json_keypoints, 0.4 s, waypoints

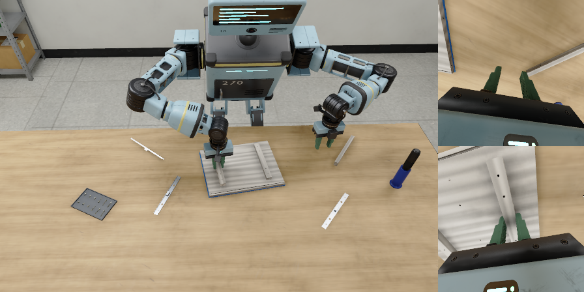R 454 -129 797, 1 0 -100, 16 -99 0, 21. L 420 304 865, 1 0 -100, -16 99 0, 41. Base. Camera 1352 -167 1871, -68 3 -73, 4 100 0
{"right": {"points": [452.8, -128.5, 916.7, 450.4, -108.7, 796.6, 456.8, -148.9, 796.8]}, "left": {"points": [419.0, 303.5, 985.1, 415.4, 334.0, 865.2, 425.1, 274.0, 865.0]}, "base": [0.0, 0.0, 0.000]}

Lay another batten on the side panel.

{"right": {"points": [452.7, -128.5, 909.3, 451.8, -118.8, 789.3, 455.0, -138.7, 789.3]}, "left": {"points": [419.0, 303.5, 985.1, 415.3, 333.8, 865.2, 425.1, 273.9, 865.1]}, "base": [0.0, -0.2, 0.000]}
